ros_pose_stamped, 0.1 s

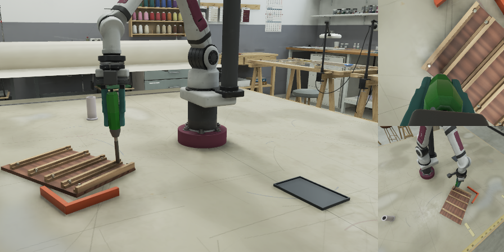R 341 141 140, 4 10 -99, 91 -42 -1, 29. Camera 574 1058 379, -43 -87 -26, -90 44 0
pose: {position: {x: 0.3413, y: 0.1411, z: 0.1399}, orientation: {x: -0.840, y: -0.540, z: -0.041, w: 0.031}}
gripper: {position: 0.0292}

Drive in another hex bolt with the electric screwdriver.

pose: {position: {x: 0.3456, y: 0.1522, z: 0.1389}, orientation: {x: -0.841, y: -0.541, z: -0.014, w: 0.009}}
gripper: {position: 0.0000}
